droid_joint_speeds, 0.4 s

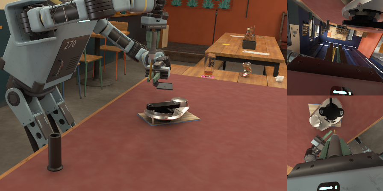R joints 130 15 -88 85 104 -97 101, 503 -34 322, 0 0 -100, -51 -86 0, 31. L joints 71 33 -61 91 128 -44 102, 502 -4 159, 0 -98 -18, 100 -1 2, 15. Torso joints 424. Base. Camera 907 -1447 532, -28 92 -29, 95 31 6

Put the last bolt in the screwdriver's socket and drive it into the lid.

[-0.09, 0.26, -0.03, -0.07, -0.11, -0.01, -0.33, 0.81, 0.13, 0.51, 0.00, 0.26, -0.29, -0.29, -0.39, 0.80, 0.000, 0.000, 0.000, 0.000]
